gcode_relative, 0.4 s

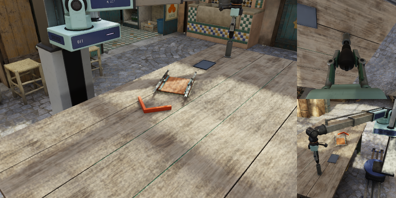R 556 866 203, 0 0 -100, -34 94 0, 37. Base. Camera 1292 -750 610, -60 63 -50, 73 68 0

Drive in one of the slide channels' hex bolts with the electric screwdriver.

G91 G1 X-1.9 Y-18.3 Z77.8 A0.0 B0.0 C0.0 S0.0
